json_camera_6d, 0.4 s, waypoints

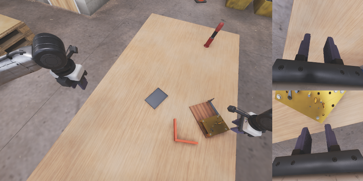R 529 191 560, 0 46 89, 54 -75 39, 32. L -240 -28 451, -1 47 89, 99 14 -7, 32. Base. Head 2 62. Camera 704, 0 -47 -88
{"right": {"position": [0.529, 0.191, 0.560], "rotation": [-0.842, -0.478, 0.249, 0.539, -0.746, 0.390], "gripper": 0.032}, "left": {"position": [-0.240, -0.028, 0.451], "rotation": [0.156, -0.874, 0.460, 0.988, 0.141, -0.067], "gripper": 0.032}, "base": [0.000, 0.000, 0.000], "head": [0.035, 1.083]}

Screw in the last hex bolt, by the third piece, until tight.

{"right": {"position": [0.529, 0.191, 0.560], "rotation": [-0.842, -0.478, 0.249, 0.539, -0.746, 0.390], "gripper": 0.032}, "left": {"position": [-0.240, -0.028, 0.451], "rotation": [0.156, -0.874, 0.460, 0.988, 0.141, -0.067], "gripper": 0.032}, "base": [0.000, 0.000, -0.052], "head": [0.032, 1.082]}
